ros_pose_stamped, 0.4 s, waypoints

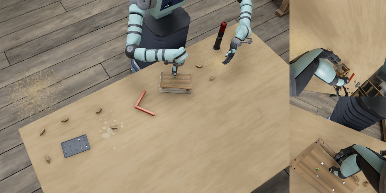R 504 -236 101, 38 -27 -89, -71 53 -46, 13, tips 13 29 102, 22 55 105, 5 54 104. L 603 63 168, 25 -96 9, -11 6 99, 46, tips 12 -10 104, 20 -69 105, 5 -69 105. Base. Camera 1257 -914 1492, -44 27 -86, 52 85 0
right_pose: {position: {x: 0.5043, y: -0.2358, z: 0.1009}, orientation: {x: -0.438, y: 0.867, z: -0.211, w: 0.112}}
right_gripper: {position: 0.0128}
right_thumb: {thumb_x: 0.0129, thumb_y: 0.0288, thumb_z: 0.1023}
right_index: {index_x: 0.0217, index_y: 0.0547, index_z: 0.1048}
right_middle: {middle_x: 0.0050, middle_y: 0.0537, middle_z: 0.1040}
left_pose: {position: {x: 0.6028, y: 0.0629, z: 0.1682}, orientation: {x: 0.672, y: 0.055, z: 0.127, w: 0.727}}
left_gripper: {position: 0.0461}
left_thumb: {thumb_x: 0.0125, thumb_y: -0.0100, thumb_z: 0.1043}
left_index: {index_x: 0.0198, index_y: -0.0689, index_z: 0.1053}
left_middle: {middle_x: 0.0054, middle_y: -0.0686, middle_z: 0.1053}
base: {forward: 0.0000, left: 0.0000, turn_left: 0.000}

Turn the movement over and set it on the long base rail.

right_pose: {position: {x: 0.5050, y: -0.2360, z: 0.0958}, orientation: {x: -0.441, y: 0.875, z: -0.174, w: 0.092}}
right_gripper: {position: 0.0806}
right_thumb: {thumb_x: 0.0140, thumb_y: -0.0221, thumb_z: 0.0975}
right_index: {index_x: 0.0202, index_y: 0.0847, index_z: 0.1042}
right_middle: {middle_x: 0.0044, middle_y: 0.0958, middle_z: 0.0994}
left_pose: {position: {x: 0.6021, y: 0.0639, z: 0.1683}, orientation: {x: 0.672, y: 0.055, z: 0.127, w: 0.727}}
left_gripper: {position: 0.0464}
left_thumb: {thumb_x: 0.0123, thumb_y: -0.0101, thumb_z: 0.1043}
left_index: {index_x: 0.0199, index_y: -0.0695, index_z: 0.1053}
left_middle: {middle_x: 0.0054, middle_y: -0.0690, middle_z: 0.1052}
base: {forward: 0.0000, left: 0.0001, turn_left: 0.000}
